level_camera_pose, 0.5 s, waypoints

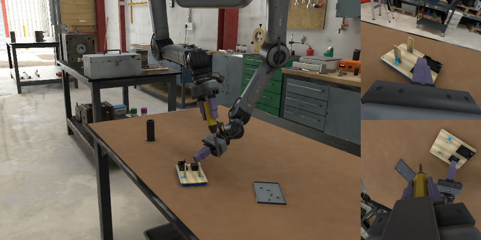R 111 345 1182, 22 93 -30, -68 36 64, 32. L 69 534 1239, -76 36 -54, -58 0 81, 0. Base. Camera 594, 0 29 96, 100 -1 0
R528586546522593470432536564032 L517634560424536446442500581000 B500500500

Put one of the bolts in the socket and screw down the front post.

R524588543505600495405506529000 L517634559424536446442500581000
